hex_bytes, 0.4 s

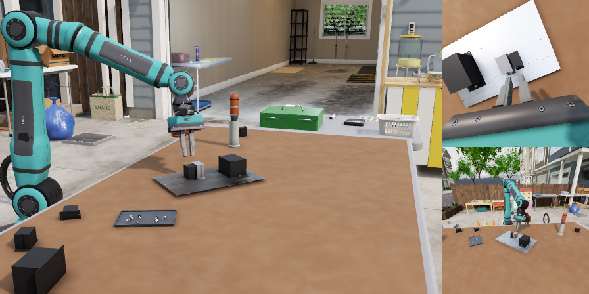R -108 395 1477, 10 95 -30, -95 0 -30, 14. Camera 475, 0 25 97, 100 0 0

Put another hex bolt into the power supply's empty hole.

9058737C171871DB63DF7
